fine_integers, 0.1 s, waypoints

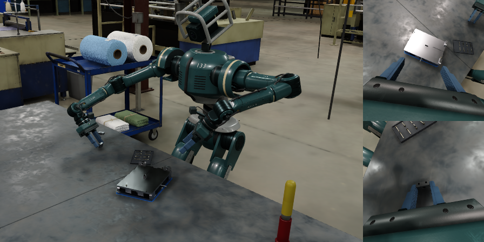R 479 -289 26, -24 61 -76, 93 36 0, 31. L 475 298 209, 39 -54 -74, -81 -58 0, 90. Base. Camera 1498 1239 816, -68 -64 -34, -69 72 3
47885,-28855,2565,-14182,-20657,-5238,3121,47543,29848,20890,23666,-12214,9067,9000,0,0,0

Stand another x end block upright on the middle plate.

47925,-28562,3345,-15444,-22497,-3701,1895,47427,29887,20968,23693,-12115,9018,9000,8,-27,1
